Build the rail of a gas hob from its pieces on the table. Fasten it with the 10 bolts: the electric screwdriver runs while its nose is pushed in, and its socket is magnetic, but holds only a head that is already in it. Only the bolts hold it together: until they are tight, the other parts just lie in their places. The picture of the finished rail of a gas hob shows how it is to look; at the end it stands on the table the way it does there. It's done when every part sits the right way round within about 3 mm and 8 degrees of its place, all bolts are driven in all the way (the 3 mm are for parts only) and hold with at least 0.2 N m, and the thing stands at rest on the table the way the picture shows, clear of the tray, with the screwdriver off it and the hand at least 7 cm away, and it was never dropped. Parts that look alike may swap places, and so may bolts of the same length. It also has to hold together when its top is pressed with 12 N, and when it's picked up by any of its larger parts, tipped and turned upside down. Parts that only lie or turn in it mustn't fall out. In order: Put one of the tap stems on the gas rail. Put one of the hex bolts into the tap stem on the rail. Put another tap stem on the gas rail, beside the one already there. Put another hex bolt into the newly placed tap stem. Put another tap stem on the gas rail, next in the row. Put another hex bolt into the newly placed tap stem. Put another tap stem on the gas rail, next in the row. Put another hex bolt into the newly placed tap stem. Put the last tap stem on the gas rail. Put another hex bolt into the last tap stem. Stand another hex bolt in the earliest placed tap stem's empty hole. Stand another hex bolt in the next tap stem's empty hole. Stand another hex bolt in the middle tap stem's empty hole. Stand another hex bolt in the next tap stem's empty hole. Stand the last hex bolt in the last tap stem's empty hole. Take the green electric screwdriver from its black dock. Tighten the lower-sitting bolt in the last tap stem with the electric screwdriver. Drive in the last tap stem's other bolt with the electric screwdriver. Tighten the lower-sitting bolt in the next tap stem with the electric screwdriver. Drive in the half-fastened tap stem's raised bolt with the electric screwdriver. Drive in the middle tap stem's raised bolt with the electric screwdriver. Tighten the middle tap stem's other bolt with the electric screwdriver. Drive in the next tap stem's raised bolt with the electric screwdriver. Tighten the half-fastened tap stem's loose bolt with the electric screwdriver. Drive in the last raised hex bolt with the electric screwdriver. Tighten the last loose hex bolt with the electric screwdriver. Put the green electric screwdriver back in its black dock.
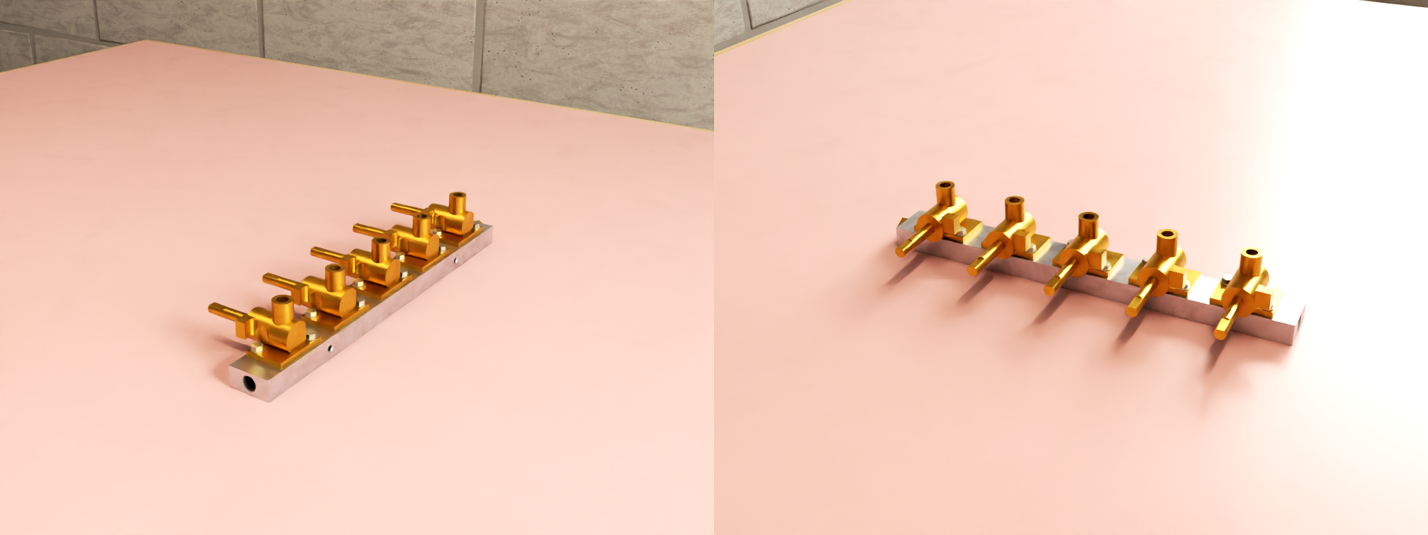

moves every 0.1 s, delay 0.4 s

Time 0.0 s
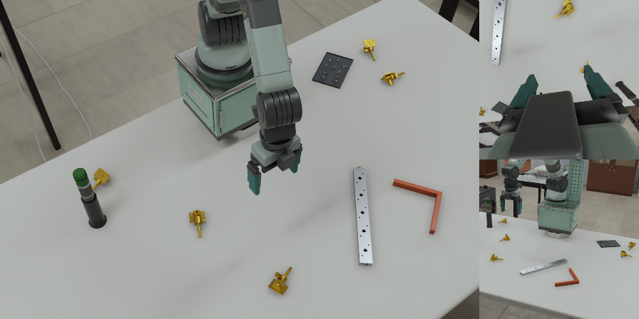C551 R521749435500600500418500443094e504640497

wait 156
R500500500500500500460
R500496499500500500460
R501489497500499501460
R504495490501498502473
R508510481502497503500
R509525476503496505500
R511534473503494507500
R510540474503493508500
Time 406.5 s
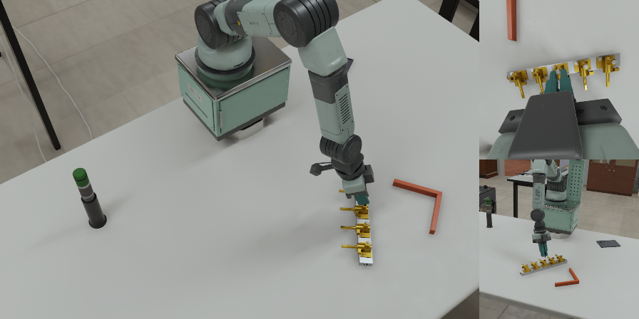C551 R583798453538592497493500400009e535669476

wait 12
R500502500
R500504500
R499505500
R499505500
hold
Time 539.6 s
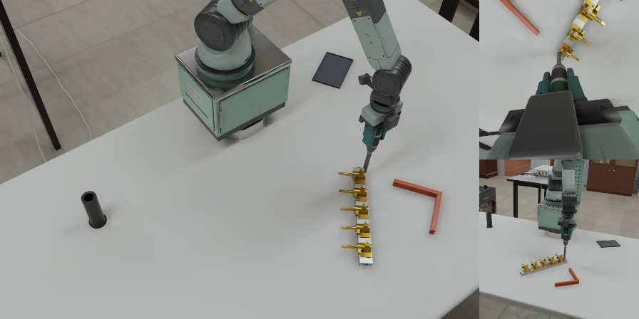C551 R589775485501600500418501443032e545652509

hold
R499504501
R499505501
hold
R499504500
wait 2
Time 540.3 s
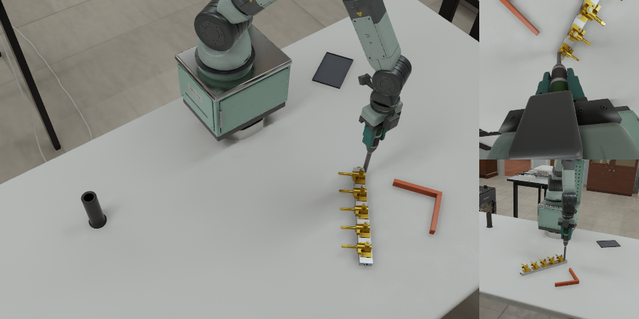C551 R589775485501600500418501443032e545652510

R499505501
hold
hold
R499504500
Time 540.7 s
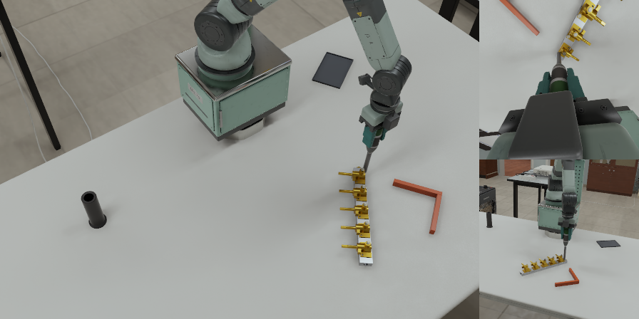C551 R589775485501600500418501443032e545652509

hold
hold
R499505501
hold
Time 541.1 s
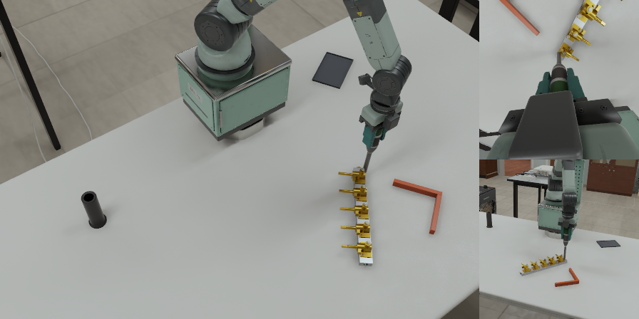C551 R589775485501600500418500443032e546652510

hold
R499504500
hold
hold
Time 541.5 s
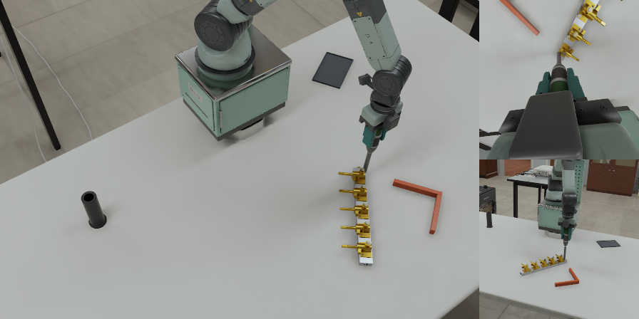C551 R589775485501600500418501443032e546652510

R499505501
hold
hold
R499504500
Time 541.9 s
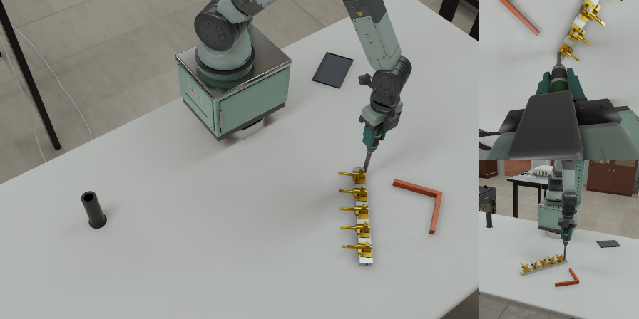C551 R589775485500600500418501443032e546652509

hold
hold
hold
R499505501
hold
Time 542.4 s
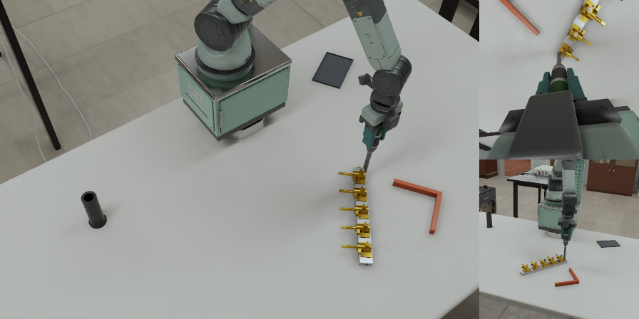C551 R589775485500600500418500443032e546652510

hold
R499504500
hold
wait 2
R499505501
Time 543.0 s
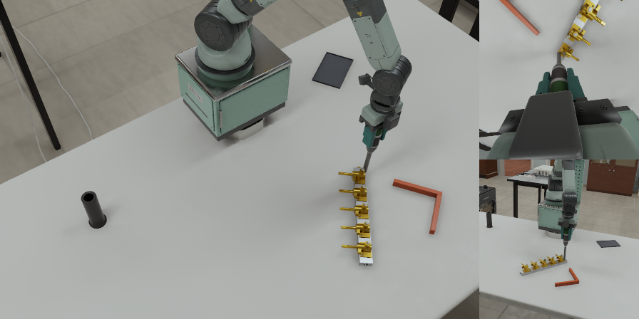C551 R589776485500600500418500443032e546652510

hold
hold
hold
hold
hold
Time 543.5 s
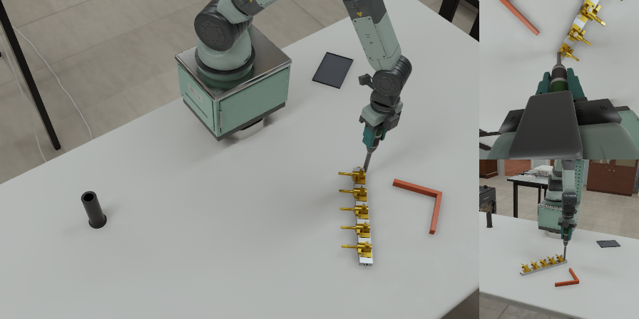C551 R589776485500600500418500443032e546652510

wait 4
R499504500
hold
hold
R499505501
hold
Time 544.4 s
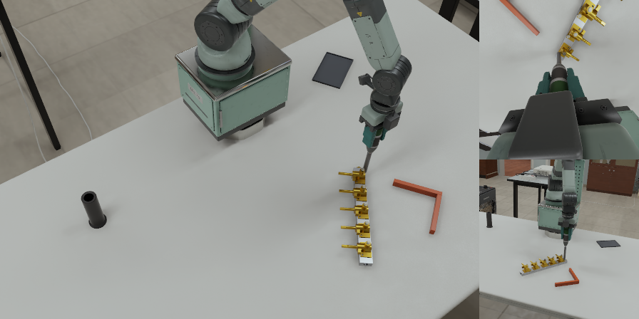C551 R589776485500600500418500443032e546652510

hold
R499504500
hold
hold
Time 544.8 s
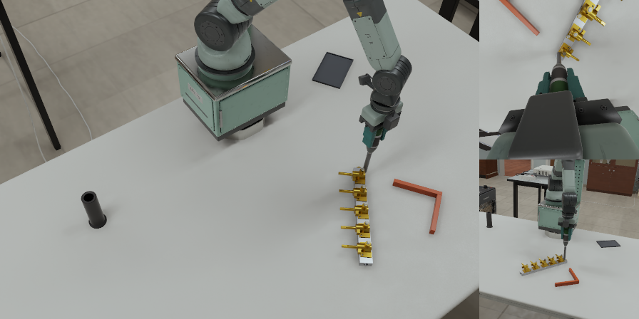C551 R589776485500600500418500443032e546652510

hold
R499505501
hold
hold
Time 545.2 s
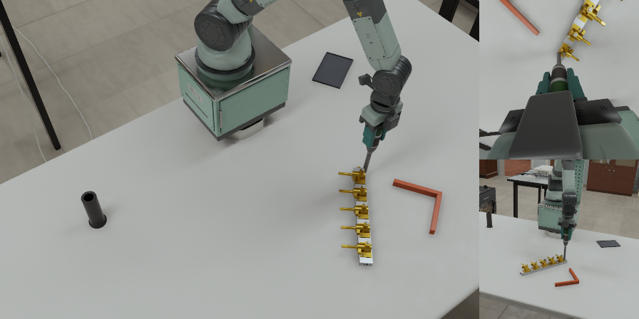C551 R589776485500600500418501443032e546652509

R499504500
hold
hold
hold
R499505501
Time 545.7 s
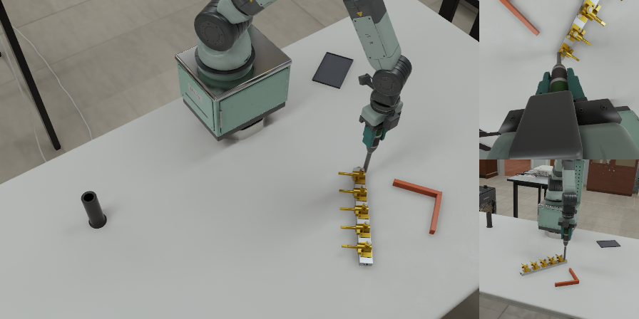C551 R589776485500600500418500443032e546652510

hold
hold
R499504500
hold
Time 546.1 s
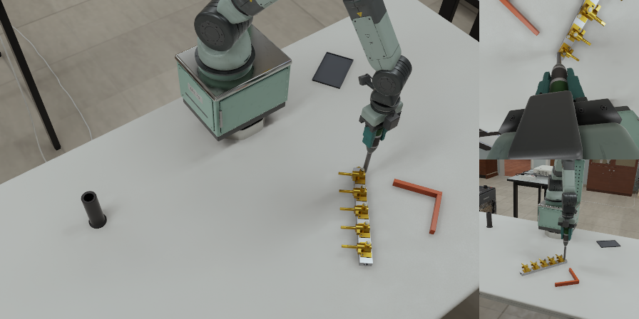C551 R589776485500600500418500443032e546652510

hold
hold
R499505501
hold
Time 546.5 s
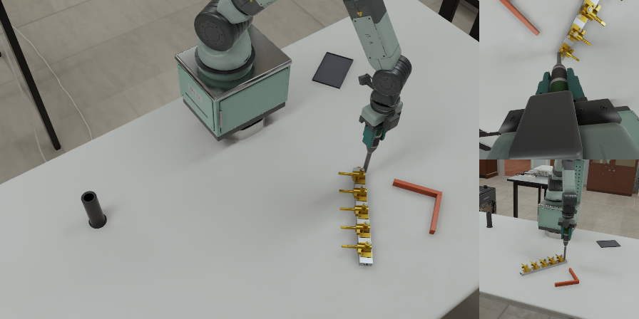C551 R589776485500600500418500443032e546652510

hold
R499504500
hold
hold
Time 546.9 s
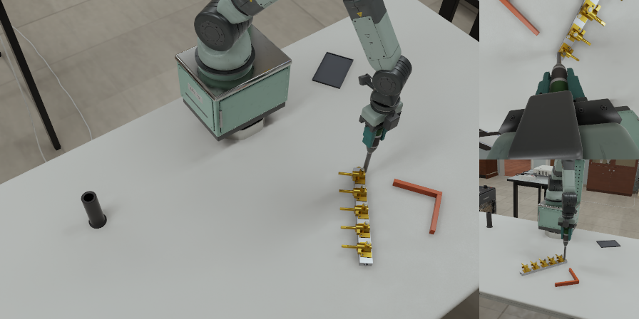C551 R589776485500600500418500443032e546652510

hold
R499505501
hold
hold
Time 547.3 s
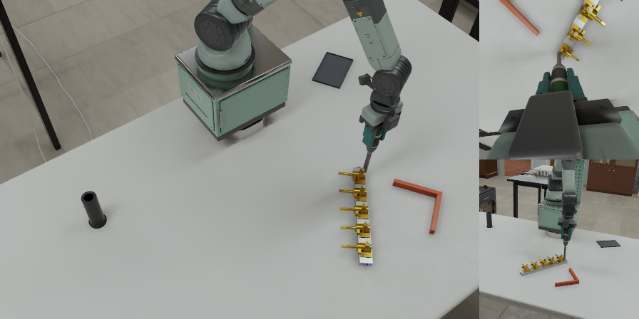C551 R589776485500600500418501443032e546652510

R499504500
hold
hold
hold
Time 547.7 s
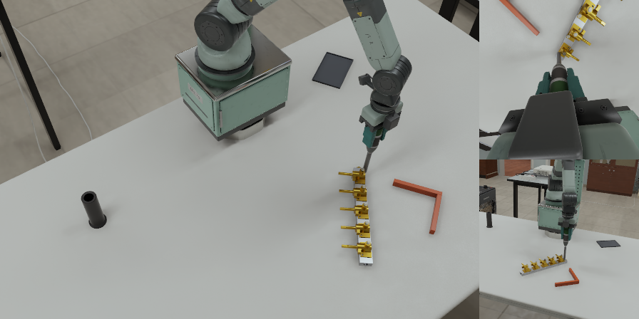C551 R589776485500600500418500443032e546652510

R499505501
hold
hold
R499504500
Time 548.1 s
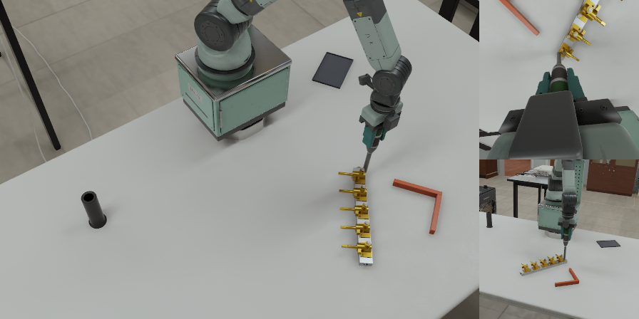C551 R589776485500600500418500443032e546652510

hold
hold
hold
hold
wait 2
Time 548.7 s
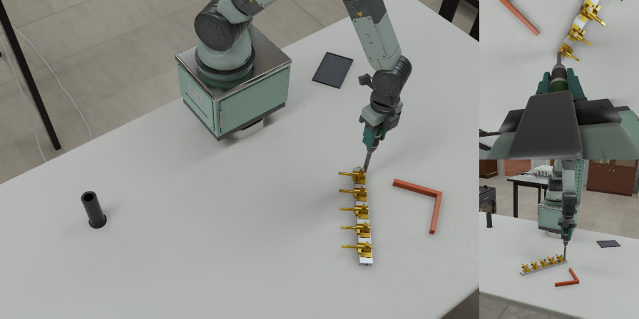C551 R589776485500600500418500443032e546652510

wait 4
R499503500
R499490500
R500474500
R500470500
R501477499
R501486499
R501493499
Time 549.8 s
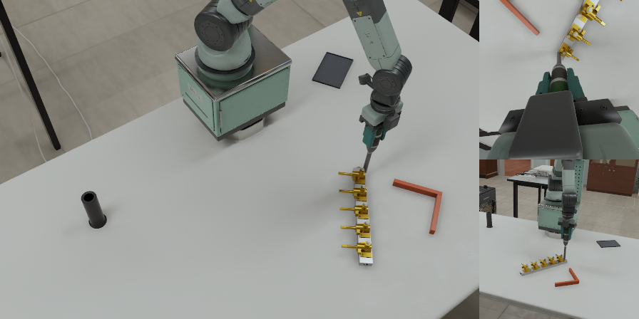C551 R589774485500600500418501443032e545651510

R500497499
R500500498
hold
hold
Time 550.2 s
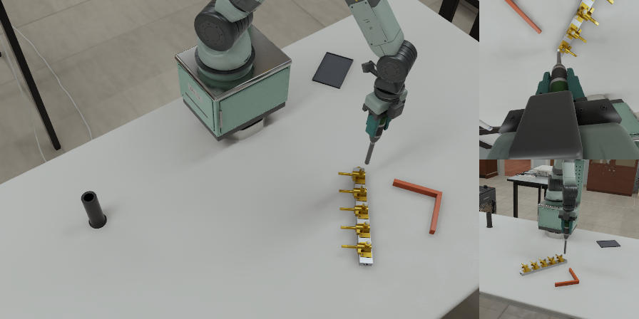C551 R589764485500600500418500443032e540647513

hold
hold
hold
hold
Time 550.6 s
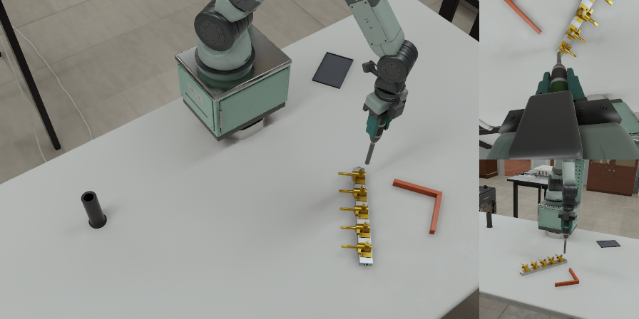C551 R589764485500600500418500443032e540647512

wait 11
R500503500
R500511502
R499516503
R499514502
R500510500
R501509500
R500508500
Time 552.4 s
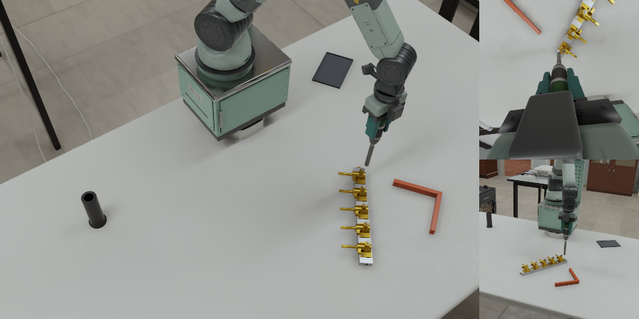C551 R589767485500600500418500443032e541648512

R500506500
R500504500
R500503500
R500502500
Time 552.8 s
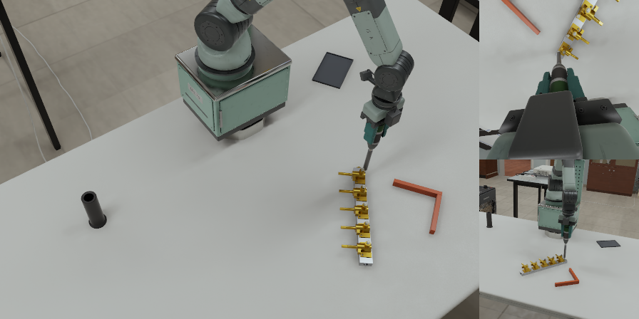C551 R589772485500600500418500443032e544650511

R500501500
hold
hold
hold
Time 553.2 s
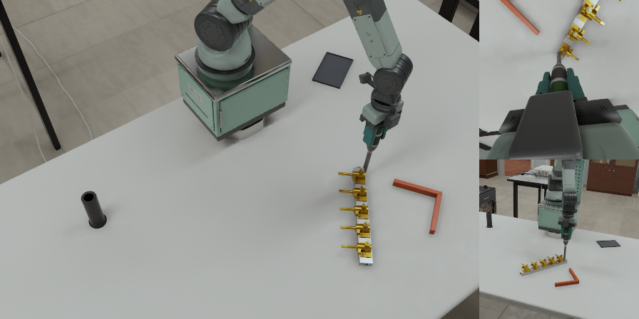C551 R589774485500600500418500443032e545651510

hold
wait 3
R499502500
R499503500
R500504500
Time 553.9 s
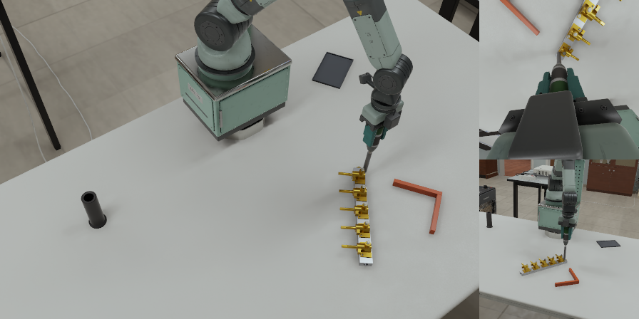C551 R589775485500600500418500443032e545652510

hold
R500503500
R499504500
hold
hold
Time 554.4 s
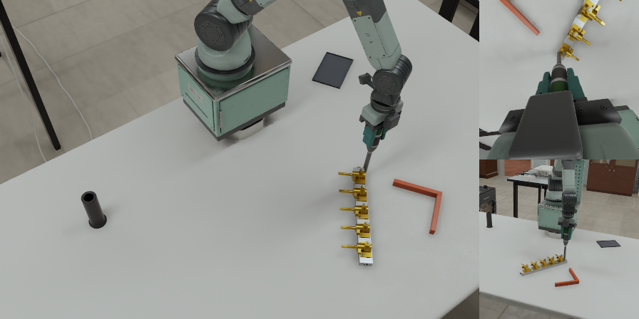C551 R589775485500600500418500443032e545652510

R500504501
hold
hold
R499504500
hold
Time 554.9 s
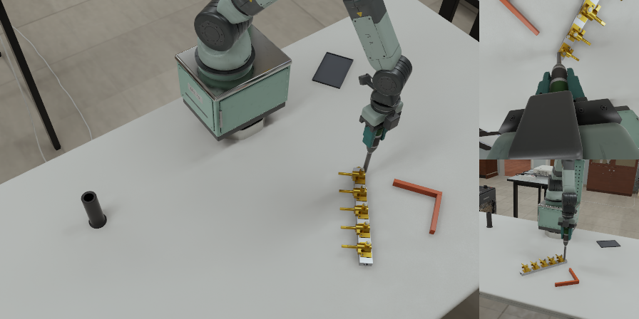C551 R589775485500600500418500443032e545652509

hold
hold
hold
hold
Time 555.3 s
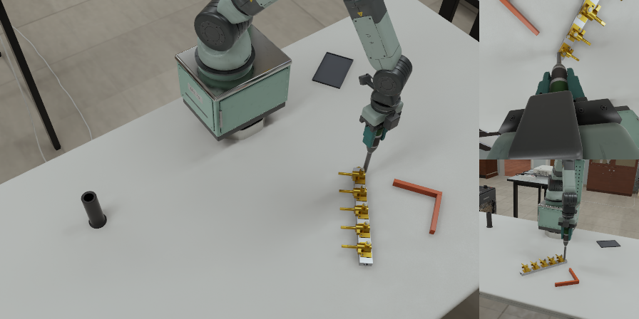C551 R589776485500600500418500443032e546652510

R499505500
hold
hold
R499504501
hold
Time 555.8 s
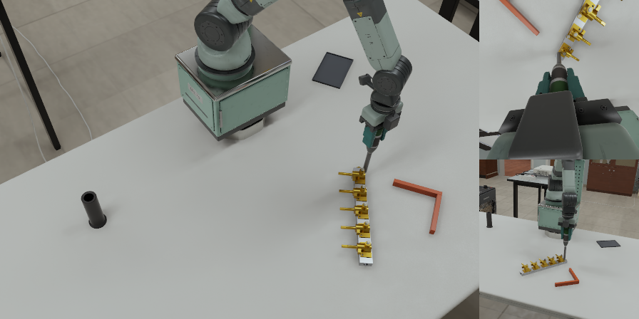C551 R589776485500600500418500443032e546652510

hold
hold
R500505500
hold
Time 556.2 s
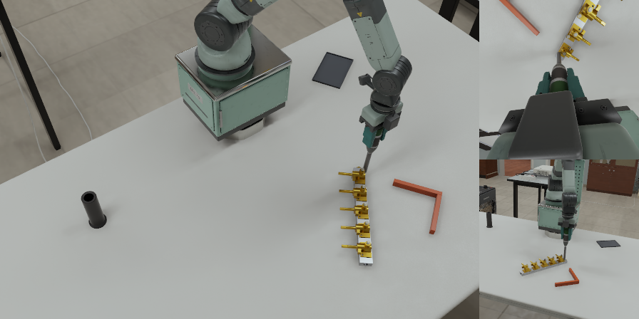C551 R589776485500600500418500443032e546652509

hold
R499504500
hold
hold
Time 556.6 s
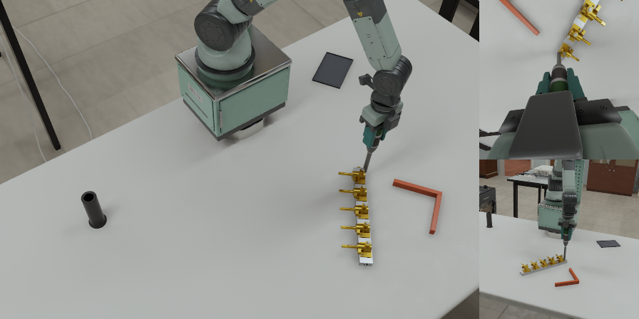C551 R589776485500600500418500443032e546652510

hold
hold
R499505501
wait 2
R499504500
hold
